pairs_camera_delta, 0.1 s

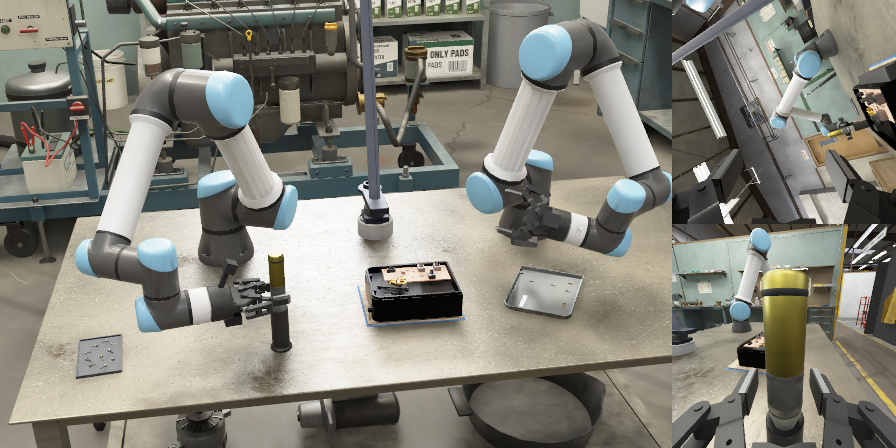R -127 149 1826, 95 -14 27, 30 40 -86, 57. L 404 -33 2020, -96 -27 1, -27 96 -7, 85. Camera 1045, -3 -90 -43

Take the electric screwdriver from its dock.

R: position x=+0 y=+0 z=+0 rotation rx=+0.0 ry=+0.1 rz=+0.1 | L: position x=+0 y=+0 z=+0
